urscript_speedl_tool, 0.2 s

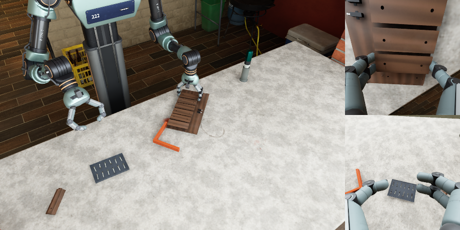R -289 700 653, 48 71 -52, -73 0 -68, 47, tips 0 -33 130, 12 32 131, -12 32 131. L 91 936 1096, 1 100 -1, -96 1 29, 98, tips 0 59 146, 12 -56 147, -12 -56 147. Base. Camera 964, 0 70 71, 100 0 0

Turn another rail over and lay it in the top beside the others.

speedl(in_tool([0.000, 0.000, 0.000, 0.00, 0.00, 0.00]), a=5) # right
rq_move(160) # right
set_thumb([0.000, 0.000, 0.000]) # right
set_index([0.000, 0.000, 0.000]) # right
set_middle([0.000, 0.000, 0.000]) # right
speedl(in_tool([-0.004, 0.003, 0.004, 0.00, 0.00, 0.00]), a=5) # left
rq_move(87) # left
set_thumb([0.000, 0.000, 0.000]) # left
set_index([0.000, 0.000, 0.000]) # left
set_middle([0.000, 0.000, 0.000]) # left
set_base([0.000, 0.000, 0.00])
